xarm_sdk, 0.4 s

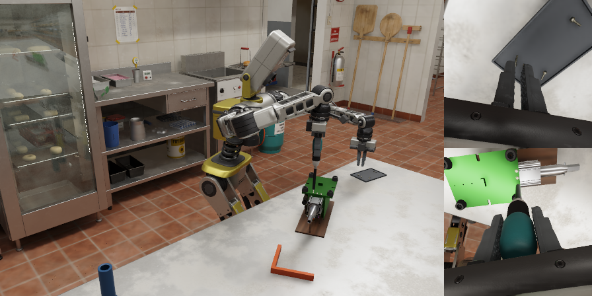R 427 -239 284, 0 0 -100, 25 -97 0, 35. L 499 267 64, 0 -1 -100, 100 2 0, 9. Base. Camera 799 -1554 798, -47 81 -35, 86 51 -1
right.set_servo_cartesian([426.6, -238.8, 283.5, 179.8, 0.1, 14.5])
right.set_gripper_position(267)
left.set_servo_cartesian([499.1, 266.5, 63.5, -179.9, 0.3, 91.3])
left.set_gripper_position(71)
base.move(0.0, 0.0, 0.0)

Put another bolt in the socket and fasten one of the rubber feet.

right.set_servo_cartesian([426.8, -239.0, 280.7, 179.8, 0.1, 14.5])
right.set_gripper_position(193)
left.set_servo_cartesian([499.0, 266.6, 63.6, -179.9, 0.3, 91.3])
left.set_gripper_position(74)
